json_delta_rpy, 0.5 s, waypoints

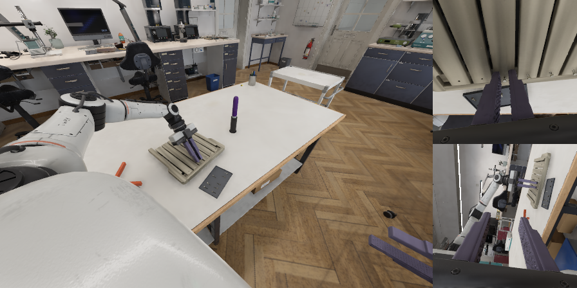R 433 -177 980, 0 100 0, 1 0 -100, 46. L 458 422 804, 3 -54 -84, 100 5 0, 13. Base. Head 38 42. Camera 135 52 1338, 58 46 -67, 62 -78 0

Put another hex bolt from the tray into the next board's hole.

{"right": {"position": {"x": 0.1, "y": 0.1, "z": 0.0}}, "left": {"position": {"x": 1.0, "y": -15.6, "z": 18.3}, "rotation": {"roll": 7.9, "pitch": 1.0, "yaw": 0.7}, "grip": 0.14}, "head": {"pan": 0.2, "tilt": 0.0}}
